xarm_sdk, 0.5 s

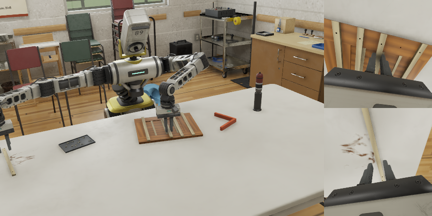R 338 -720 53, 0 0 -100, 18 -98 0, 30. L 471 18 29, 0 0 -100, -23 -97 0, 13. Base. Camera 1744 -518 734, -85 34 -39, 39 92 -5
right.set_servo_cartesian([338.2, -719.8, 52.8, -179.8, 0.0, 10.3])
right.set_gripper_position(228)
left.set_servo_cartesian([471.4, 18.3, 28.6, -180.0, -0.2, -13.3])
left.set_gripper_position(104)
base.move(0.0, 0.0, 0.0)

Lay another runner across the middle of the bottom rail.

right.set_servo_cartesian([338.3, -719.8, 52.8, -179.9, 0.0, 10.3])
left.set_servo_cartesian([471.7, 18.3, 24.3, -180.0, -0.2, -13.3])
left.set_gripper_position(4)
base.move(-0.1, 0.0, 0.0)
